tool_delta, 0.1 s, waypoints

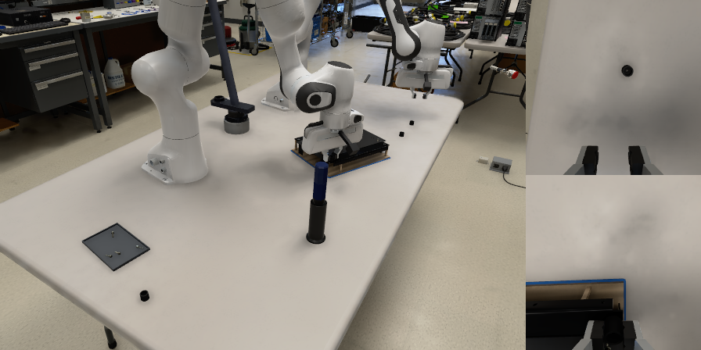R 207 551 1039, 0 100 0, -89 0 -46, 16. L 634 513 1489, 0 100 0, -98 0 19, 29. Camera 1375, 0 51 86, 100 1 0

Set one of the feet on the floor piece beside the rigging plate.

R501500499500500500514 L500500500
